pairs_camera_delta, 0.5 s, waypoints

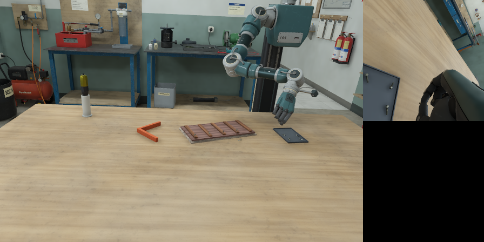R 434 14 1218, -34 84 42, -25 35 -90, 0, tips 18 39 106, 19 52 108, 7 43 71, -10 41 64, -21 40 58. Base. Camera 527, 4 -92 -38

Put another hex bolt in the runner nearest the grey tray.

position x=-34 y=-10 z=+1 rotation rx=+1.5 ry=-33.8 rz=+0.5 grip=+1 thumb thumb_x=+0 thumb_y=+1 thumb_z=+0 index index_x=+0 index_y=-2 index_z=-1 middle middle_x=+0 middle_y=+0 middle_z=+0 ring ring_x=+0 ring_y=+0 ring_z=-1 little little_x=+0 little_y=+0 little_z=-1 | base forward=+0 left=-1 turn_left=+0.0
